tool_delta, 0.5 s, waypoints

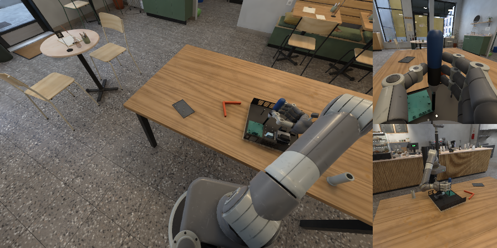R 502 615 505, -70 -3 71, 71 3 70, 26, tips 0 -26 176, 30 22 177, 0 23 177, -30 23 178. Base. Head 12 56. Camera 787, 0 83 56, 100 0 0

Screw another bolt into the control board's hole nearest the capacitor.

R500501499500499499486t500524490i500489497m500486495r500487496
